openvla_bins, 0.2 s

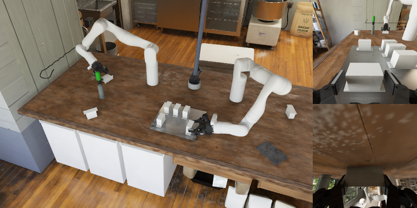R -422 -224 2167, 63 78 2, 61 -51 60, 65. L 224 137 1648, -89 -2 46, 39 -59 71, 85. Camera 1190, -3 -78 -62

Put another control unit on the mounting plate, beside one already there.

127 114 117 128 128 128 166 128 114 117 128 128 128 255
